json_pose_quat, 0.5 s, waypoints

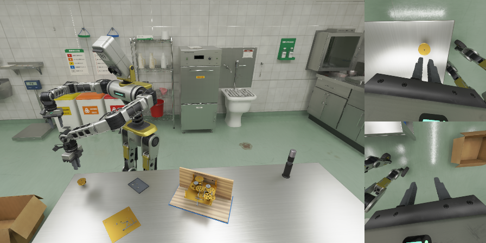R 430 -298 1048, 0 0 -100, 77 -64 0, 45. L 504 39 911, -1 0 -100, -90 -44 1, 13. Base. Camera 867 1074 1650, -72 -53 -44, -59 81 0
{"right": {"position": [0.430, -0.298, 1.048], "rotation": [0.000, 0.904, 0.427, -0.002], "gripper": 0.045}, "left": {"position": [0.504, 0.039, 0.911], "rotation": [0.004, 0.847, -0.531, -0.004], "gripper": 0.013}, "base": [0.000, 0.000, 0.000]}

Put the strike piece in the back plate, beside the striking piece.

{"right": {"position": [0.430, -0.299, 1.047]}, "left": {"position": [0.506, 0.041, 0.848], "rotation": [0.002, 0.883, -0.470, 0.000]}}
